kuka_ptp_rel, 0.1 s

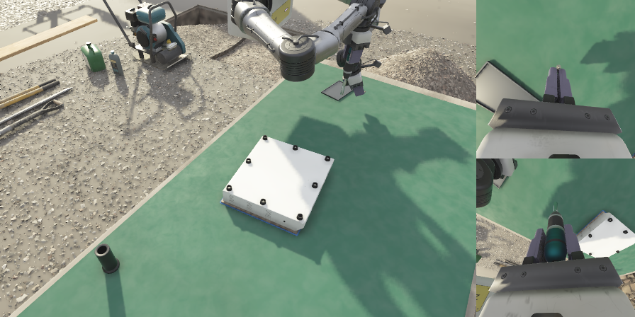R joints 86 45 -76 121 93 -101 34, 434 -175 312, 1 0 -100, 68 -74 0, 31. L joints 77 15 -111 104 44 -81 -61, 481 15 67, 46 11 -88, 29 -96 4, 2. Torso joints 333. Base. Camera 582 -1326 878, -33 63 -70, 89 46 -1

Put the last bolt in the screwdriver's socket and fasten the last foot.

R: PTP_REL {A1 0.02, A2 -1.25, A3 -0.06, A4 -0.94, A5 -0.10, A6 -0.16, A7 -3.29}
R: GRIP(0.0)
L: PTP_REL {A1 0.38, A2 -0.36, A3 -1.15, A4 0.93, A5 -3.19, A6 -0.22, A7 0.09}
L: GRIP(0.0)
